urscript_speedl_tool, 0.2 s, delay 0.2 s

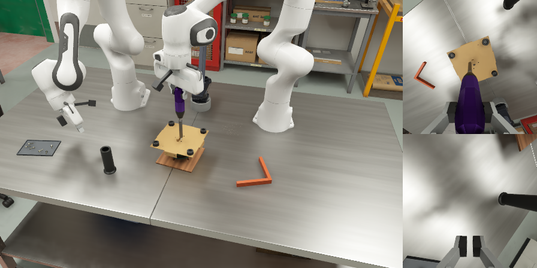R -479 788 1064, 40 89 -21, 50 -40 -76, 8. L -74 583 998, 0 100 0, -74 0 67, 34. Camera 1653, 0 61 80, 100 -1 0

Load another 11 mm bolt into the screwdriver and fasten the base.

speedl(in_tool([-0.093, -0.101, -0.001, 0.74, -0.10, -0.94]), a=5) # right
rq_move(227) # right
speedl(in_tool([0.000, 0.001, 0.000, 0.00, 0.00, 0.00]), a=5) # left
rq_move(255) # left
